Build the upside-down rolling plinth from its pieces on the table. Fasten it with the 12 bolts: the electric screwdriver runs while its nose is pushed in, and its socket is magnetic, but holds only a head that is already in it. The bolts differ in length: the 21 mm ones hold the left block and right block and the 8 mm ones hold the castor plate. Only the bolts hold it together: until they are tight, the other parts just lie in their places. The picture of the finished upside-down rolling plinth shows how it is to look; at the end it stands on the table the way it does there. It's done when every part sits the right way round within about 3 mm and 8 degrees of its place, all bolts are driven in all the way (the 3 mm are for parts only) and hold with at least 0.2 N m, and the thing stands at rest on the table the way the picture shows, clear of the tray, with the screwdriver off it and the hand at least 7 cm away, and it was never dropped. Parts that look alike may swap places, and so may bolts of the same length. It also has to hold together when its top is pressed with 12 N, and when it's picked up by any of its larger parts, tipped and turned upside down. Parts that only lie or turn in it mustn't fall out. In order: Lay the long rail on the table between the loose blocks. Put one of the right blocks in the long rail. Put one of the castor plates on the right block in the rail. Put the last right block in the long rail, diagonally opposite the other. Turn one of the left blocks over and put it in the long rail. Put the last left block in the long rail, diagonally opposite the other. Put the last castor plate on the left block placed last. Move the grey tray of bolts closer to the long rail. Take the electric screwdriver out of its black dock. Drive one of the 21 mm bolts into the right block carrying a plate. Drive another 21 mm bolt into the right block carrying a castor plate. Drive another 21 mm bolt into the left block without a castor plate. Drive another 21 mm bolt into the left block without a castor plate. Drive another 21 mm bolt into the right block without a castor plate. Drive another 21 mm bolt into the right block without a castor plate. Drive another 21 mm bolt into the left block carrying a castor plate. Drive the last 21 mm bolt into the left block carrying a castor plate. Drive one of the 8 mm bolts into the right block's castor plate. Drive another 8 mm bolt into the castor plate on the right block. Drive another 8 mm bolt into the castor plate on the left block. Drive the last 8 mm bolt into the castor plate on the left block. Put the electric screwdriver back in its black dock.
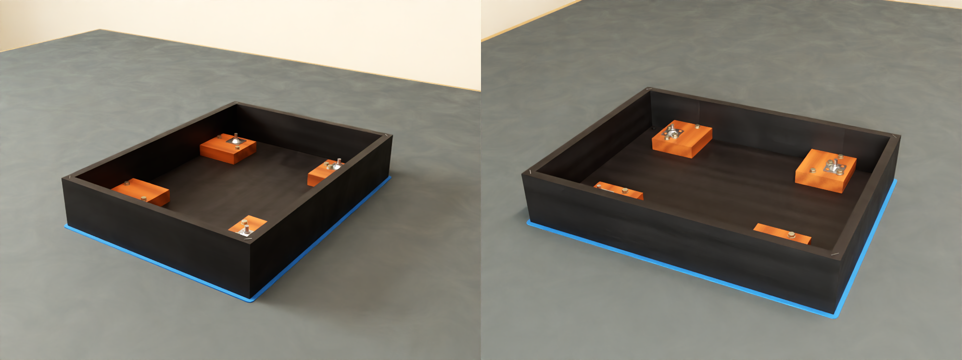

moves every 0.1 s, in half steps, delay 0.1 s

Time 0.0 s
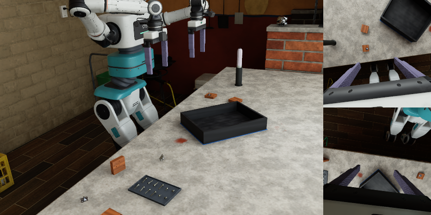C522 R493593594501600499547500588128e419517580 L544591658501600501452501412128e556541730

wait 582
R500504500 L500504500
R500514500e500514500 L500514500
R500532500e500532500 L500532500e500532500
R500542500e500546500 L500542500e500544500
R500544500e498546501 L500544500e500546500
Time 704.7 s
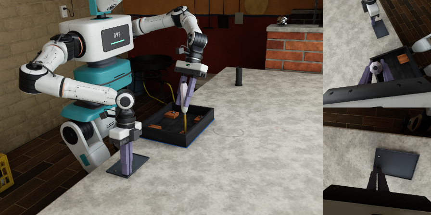C522 R463656485494599487547514587004e394566493 L515617544472590466425501566028e523541639

R495504507510500494500
R494506506514500492500
R502500499497500502500
hold
R502500499
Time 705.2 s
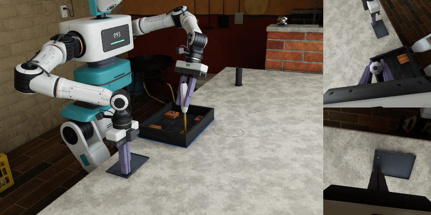C522 R463656486496599490547510588002e393566493 L515617544472590466425501566028e523541639

hold
hold
hold
hold
L498500501
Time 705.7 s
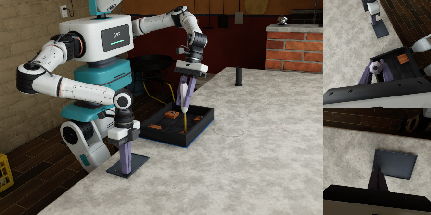C522 R462656486496599490547511588002e393566493 L515617544472590466425501566028e523541639

L498502501
L498504501502500499500
L498506501
L499508503
L499510503
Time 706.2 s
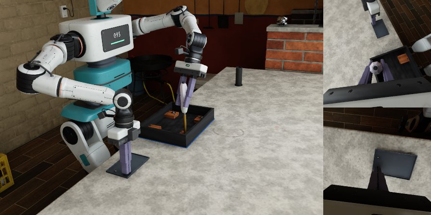C522 R462656486496599490547511588002e393566493 L515617544473590467425502566028e523541639

L499510503501500502500
hold
hold
hold
L498510501
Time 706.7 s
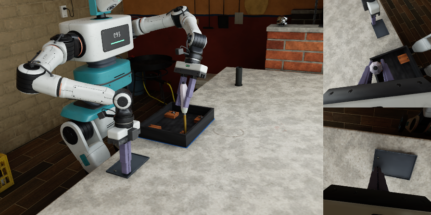C522 R462656486496599490547511588002e393566493 L515618544472590466425502566028e523541639

hold
hold
L499510503
hold
L499510503
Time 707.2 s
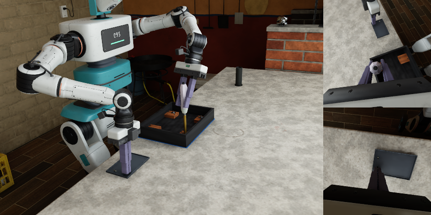C522 R462656486496599490547511588002e393566493 L515618544472590466425501566028e523541639

hold
hold
L499510503
L499512503
hold
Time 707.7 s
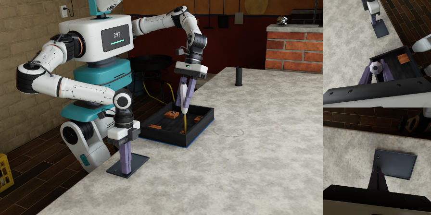C522 R462656486496599490547511588002e393566493 L515618544472590466425501566028e523542639

hold
hold
hold
hold
L499512503
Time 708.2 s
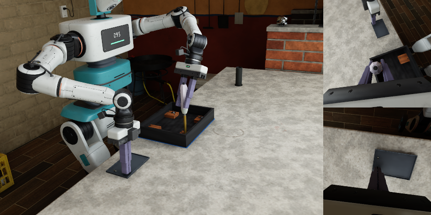C522 R462656486496599490547511588002e393566493 L515618544472590466425501566028e523542639

hold
hold
L499512503
hold
hold
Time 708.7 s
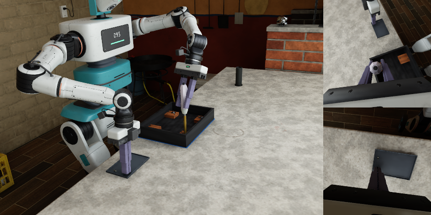C522 R462656486496599490547511588002e393566493 L515619544472590466425501566028e523542639

hold
hold
hold
hold
hold
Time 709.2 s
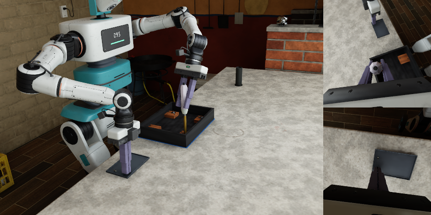C522 R462656486496599490547511588002e393566493 L515619544472590466424501565029e523542639

hold
hold
hold
hold
hold
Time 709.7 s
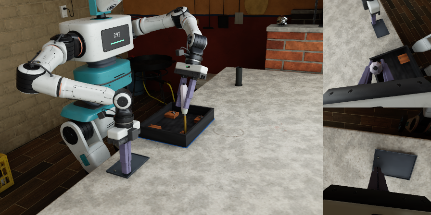C522 R462656486496599490547511588002e393566493 L515619544472590466425501566029e523542639

hold
L498512501
hold
hold
L497512504
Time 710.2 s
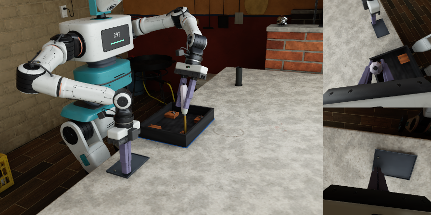C522 R462656486496599490547511588002e393566493 L515619544472590466425501566029e523542639

hold
hold
hold
hold
hold
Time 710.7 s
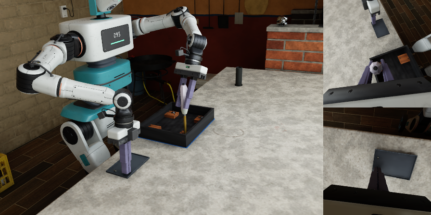C522 R462656486496599490547511588002e393566493 L515619544472590466425502566029e523542639

hold
hold
hold
hold
hold
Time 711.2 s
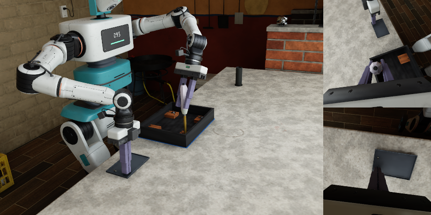C522 R462656486496599490547511588002e393566493 L515619544472590466425502566029e523542639

hold
hold
R500502500500500500507
L499508503
L499504503
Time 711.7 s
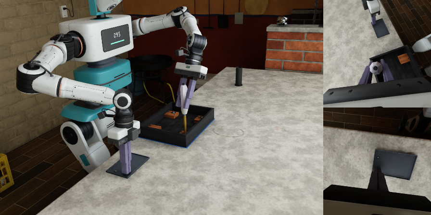C522 R462656486496599490547511588002e393566493 L515619544472590466425502566029e523542639

L499496503
L499490503
R500496500 L500486504
R501490502 L500480504
R501482502
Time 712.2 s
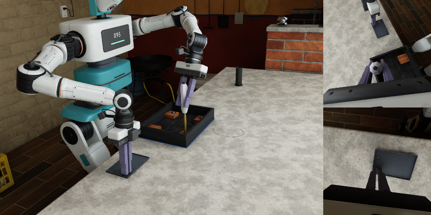C522 R462655486496599490547511588008e393566493 L515617545472590467425501566029e523540640

R502478499 L500496500
R500480500 L500498500
R498486501
R498492501
hold
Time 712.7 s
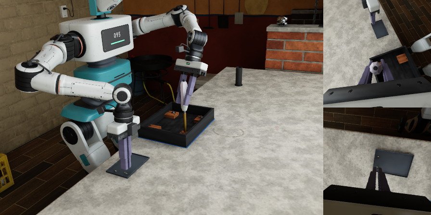C522 R462650486496599490547511588008e392565493 L515616545472590467425501566029e523540640

hold
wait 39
R500498500500500500504
R497496502
R493492504500496500500
R485494506498492501500
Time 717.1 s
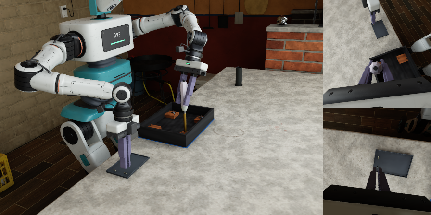C522 R461650487496599490546511588010e391564493 L515616545472590467425501566029e523540640

R478496510498490501500
R473500513497490504500
R472502511497490504500
R480504509498492501500
R488504507498494501500
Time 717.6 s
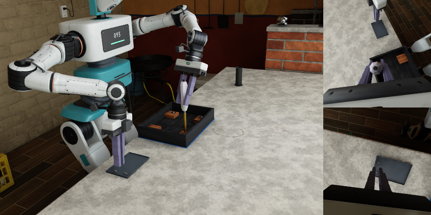C522 R455649490496599487538514592012e385564494 L515616545472590467425501566029e523540640

R493504504
hold
hold
hold
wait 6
R498504501500502500500
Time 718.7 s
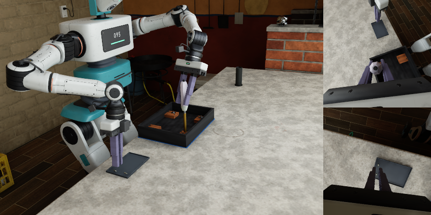C522 R454650490495599487536514592012e385564494 L515616545472590467425501566029e523540640

R497510502500504500500
R495520503500506500500
R495526503500506500500
R497524502500504500500
R498518501
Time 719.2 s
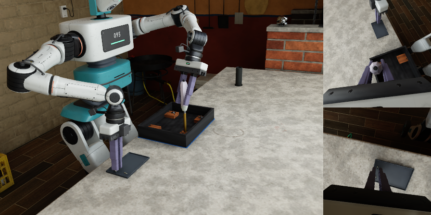C522 R453655491494599487540514590012e385565494 L515616545472590467425501566029e523540640

R500512500
R499508498
hold
R499502498500502500500
R499504498500502500494
hold
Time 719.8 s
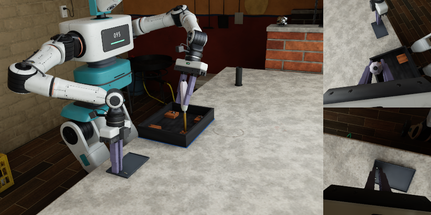C522 R453657491495599487541514590012e386566494 L515616545472590467425501566029e523540640

hold
R499502498500500500500
hold
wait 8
R498502501
R499500503502500499500
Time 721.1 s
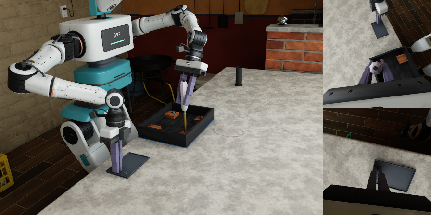C522 R453657491495599487541514590006e386566494 L515616545472590467425501566029e523540640

R502500503509500495500
R503502505517500493500
R502502503517500493500
R501502502512500493503
R501502502507500496500
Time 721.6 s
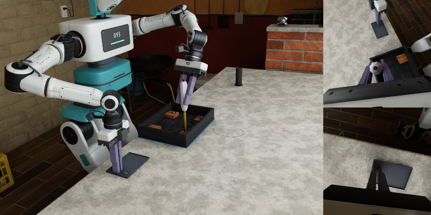C522 R454657491500600499541501591006e382565495 L515616545472590467425501566029e523540640

hold
hold
hold
hold
hold
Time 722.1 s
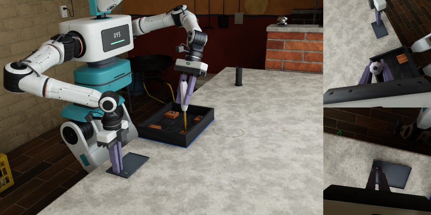C522 R454657492501600500542500591009e382565495 L515616545472590467425501566029e523540640

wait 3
R503500498
R505500497
R508498498
R506498499
R503500498
R502500499
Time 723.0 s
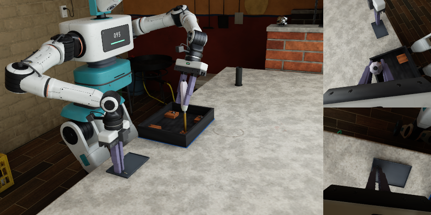C522 R455657491501600500541500591009e383565494 L515616545472590467425501566029e523540640

hold
R500500500500500500503
R500500500500500500503
R500500500500500500503
R500500500500500500496
hold
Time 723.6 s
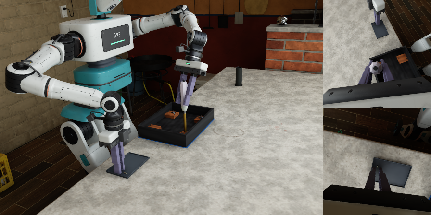C522 R456657491501600500541500591012e384566494 L515616545472590467425501566029e523540640

hold
hold
hold
R498500501
R497500502
R497500502
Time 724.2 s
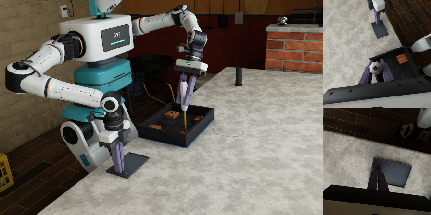C522 R455657491501600500541500591004e383565494 L515616545472590467425501566029e523540640

R497498502
R497498502
R498502501
R498506501
hold
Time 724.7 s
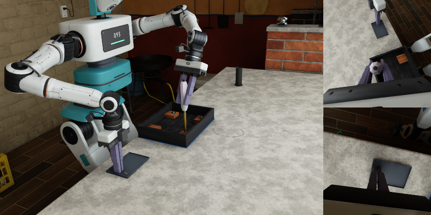C522 R455657491501600500541500591004e383565495 L515616545472590467425501566029e523540640

hold
R500504500500500500495
hold
hold
hold
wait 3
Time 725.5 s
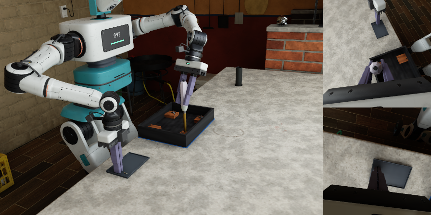C522 R455657491501600499542500591002e383565495 L515616545472590467425501566029e523540640

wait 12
R500502500
R498498501
R498490501
R501482502502502499500
R505476504505506497500
R508474509508512493500
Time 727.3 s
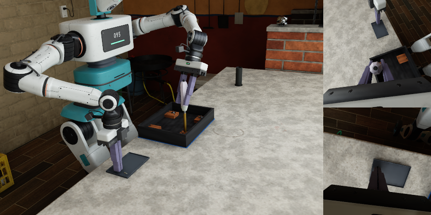C522 R455655492502600501543499590002e381565495 L515616545472590467425501566029e523540640

R512476516511520491500
R516482525519528489500
R521488529523534487500
R522492531524536486500
R526492534529536486500
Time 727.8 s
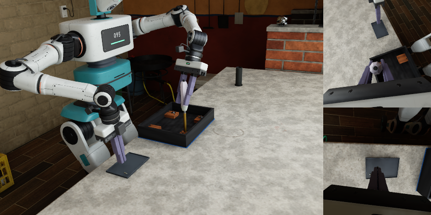C522 R459650498513598514562481576002e377564496 L515616545472590467425501566029e523540640

R525492532530536488500
R524494530532536491500
R524494530532536491500
R524494530533534493500
R526492529536534494500
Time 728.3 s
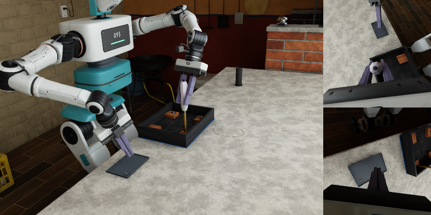C522 R466648507531589535580456540002e374564496 L515616545472590467425501566029e523540640

R526490529536532495500
R525490532537530497500
R524490535538530499500
R523490533539528501500 L500494500
R522490531541526500500e508506498 L500488500
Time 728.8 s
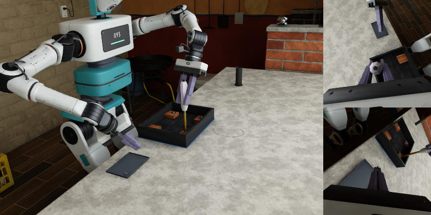C522 R473645515546572552585448497002e375566497 L515616545472590467425501566029e523540640

R521490529542524501500 L501480497
R522488527542524501500 L501468497
R521488529543522503500 L501452497
R523488528544518505500 L496440497
R522488531545516507500 L485438494
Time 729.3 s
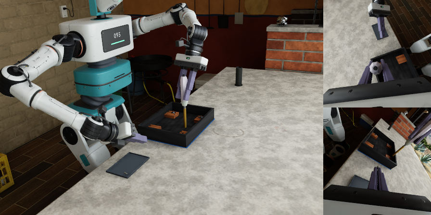C522 R479642524558548566581460458002e378571496 L515607544472590467425501566029e522535640

R522488531545516507500 L471444489
R521488529545514507500 L453460483
R521490529542512506500 L438478475
R521492529536508507500 L426492471
R519492526528506505500 L420500467
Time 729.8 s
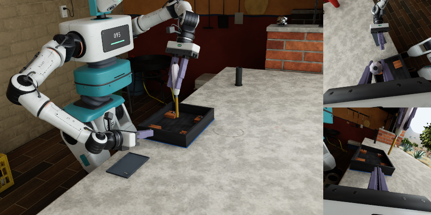C522 R485640533564523573576488436002e384578497 L503596539472590467425501566029e516529635

R516494521520504503500 L424502467
R512496514513502502500 L433502471
R509500508 L451504477
R506502506 L469504485
L484502495
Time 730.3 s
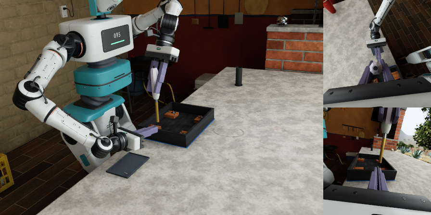C522 R489638537566514574575499434002e386581497 L486597532472590467425501566029e510528628

hold
L498498501
hold
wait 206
L501500502
L502504503
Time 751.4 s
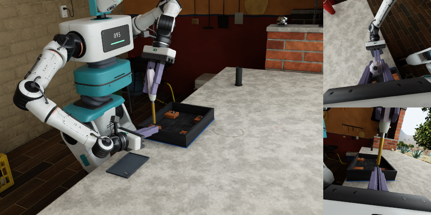C522 R489638537566515574575499434002e386581497 L484598532472590467425501566029e510528628

L506506506
R500498500 L506506506
L503506505
L500504504
L501502502
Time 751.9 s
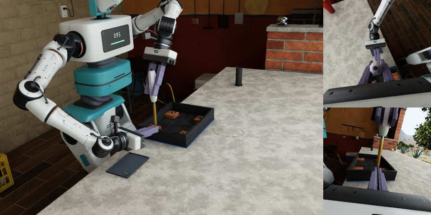C522 R489638537566515574575499434002e386581497 L485600533472590467425501566029e511528629

hold
L500500500
hold
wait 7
L502498499
hold
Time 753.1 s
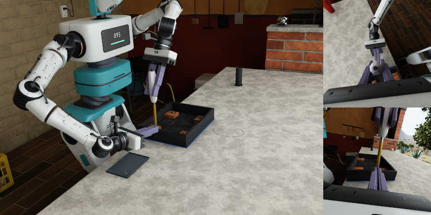C522 R489638537566515574575499434002e386581497 L485600533472590467425501566029e511528629

L500500500
hold
L500502500
L499506498
L500506500
L500506500
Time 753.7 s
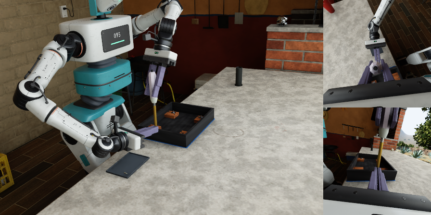C522 R489639537566515574575499434002e386581497 L485601532472590467425501566029e511529628

L500508500
L500508500
L498510501
L498510501
R501494502
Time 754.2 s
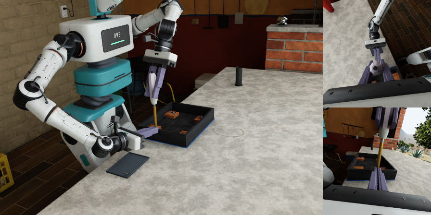C522 R488639537566516574575499434002e386581497 L485602532472590467425501566029e511529628

hold
L498502501
L498498501
L500496500
L501494502
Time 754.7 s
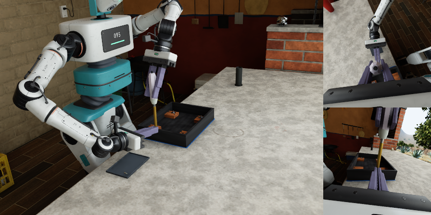C522 R489639537566515574575499434001e386581497 L485601532472590467425501566029e511529628

R500498500502500499500
L498498501
hold
hold
hold
hold
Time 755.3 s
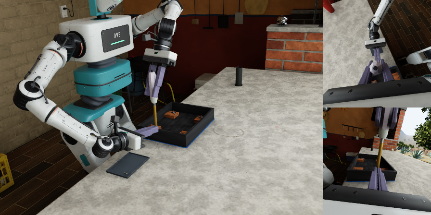C522 R489638537566514574575499434001e386581497 L485601533472590467425501566029e511529629

hold
hold
R500502500500500500514
R500502500500500500510
hold
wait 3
